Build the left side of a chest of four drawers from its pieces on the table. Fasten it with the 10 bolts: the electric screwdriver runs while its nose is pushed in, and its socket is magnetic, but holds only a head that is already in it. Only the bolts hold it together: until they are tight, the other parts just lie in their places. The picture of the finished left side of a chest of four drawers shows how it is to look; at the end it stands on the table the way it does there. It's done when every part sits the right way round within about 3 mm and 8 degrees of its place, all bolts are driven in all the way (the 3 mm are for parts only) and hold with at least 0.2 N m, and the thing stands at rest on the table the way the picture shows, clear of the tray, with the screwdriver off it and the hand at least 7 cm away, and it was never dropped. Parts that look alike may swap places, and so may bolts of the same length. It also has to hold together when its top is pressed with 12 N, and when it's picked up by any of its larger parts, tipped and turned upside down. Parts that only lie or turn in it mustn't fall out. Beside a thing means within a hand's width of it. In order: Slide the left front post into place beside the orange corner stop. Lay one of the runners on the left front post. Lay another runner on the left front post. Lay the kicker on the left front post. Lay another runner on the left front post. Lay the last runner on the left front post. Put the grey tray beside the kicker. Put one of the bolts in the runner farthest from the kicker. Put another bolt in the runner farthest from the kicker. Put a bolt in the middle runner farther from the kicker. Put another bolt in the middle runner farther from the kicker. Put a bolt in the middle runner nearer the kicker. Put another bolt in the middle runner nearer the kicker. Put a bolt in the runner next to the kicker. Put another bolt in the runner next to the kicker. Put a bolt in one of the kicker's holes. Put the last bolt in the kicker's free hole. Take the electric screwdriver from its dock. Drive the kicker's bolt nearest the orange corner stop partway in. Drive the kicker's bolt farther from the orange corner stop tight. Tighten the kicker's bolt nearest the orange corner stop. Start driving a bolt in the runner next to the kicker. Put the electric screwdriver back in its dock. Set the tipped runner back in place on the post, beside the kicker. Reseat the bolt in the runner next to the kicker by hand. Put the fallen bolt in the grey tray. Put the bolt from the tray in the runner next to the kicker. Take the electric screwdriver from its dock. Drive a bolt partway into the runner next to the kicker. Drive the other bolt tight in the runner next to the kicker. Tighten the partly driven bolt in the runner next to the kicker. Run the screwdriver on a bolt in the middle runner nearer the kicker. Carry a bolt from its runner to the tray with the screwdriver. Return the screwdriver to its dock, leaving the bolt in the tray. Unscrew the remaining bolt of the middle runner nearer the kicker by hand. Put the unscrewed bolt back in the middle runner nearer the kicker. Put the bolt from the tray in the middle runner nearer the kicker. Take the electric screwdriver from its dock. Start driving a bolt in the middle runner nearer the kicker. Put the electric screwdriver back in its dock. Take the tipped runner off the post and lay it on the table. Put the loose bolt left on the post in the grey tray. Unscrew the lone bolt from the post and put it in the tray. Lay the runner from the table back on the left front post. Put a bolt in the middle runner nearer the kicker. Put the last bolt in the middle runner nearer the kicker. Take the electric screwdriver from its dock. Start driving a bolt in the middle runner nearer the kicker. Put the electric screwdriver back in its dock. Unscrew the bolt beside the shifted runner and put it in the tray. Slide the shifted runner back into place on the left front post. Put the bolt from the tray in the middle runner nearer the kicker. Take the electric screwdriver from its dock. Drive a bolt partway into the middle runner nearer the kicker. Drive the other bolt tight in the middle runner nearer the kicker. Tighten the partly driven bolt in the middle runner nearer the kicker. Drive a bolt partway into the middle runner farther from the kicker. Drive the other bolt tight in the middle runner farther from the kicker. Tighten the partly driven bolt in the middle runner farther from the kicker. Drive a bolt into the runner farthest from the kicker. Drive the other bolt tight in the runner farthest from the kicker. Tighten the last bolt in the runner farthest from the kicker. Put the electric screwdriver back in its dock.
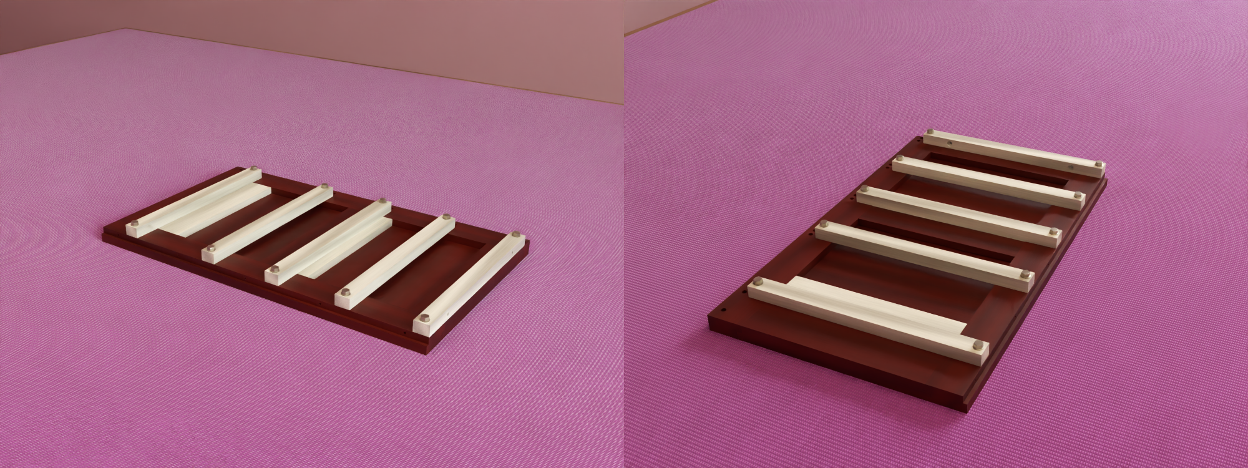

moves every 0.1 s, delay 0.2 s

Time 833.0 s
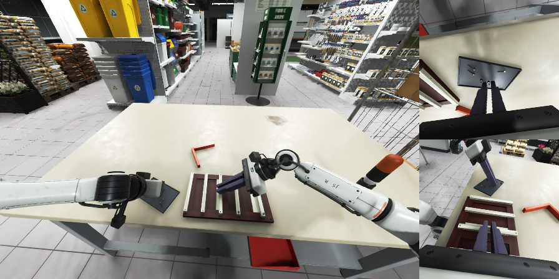C538 R507624326425566505507501600009e605578266 L447628331505582557400501508011e375552274 E504538

hold
L500503500499500500489
hold
hold
hold
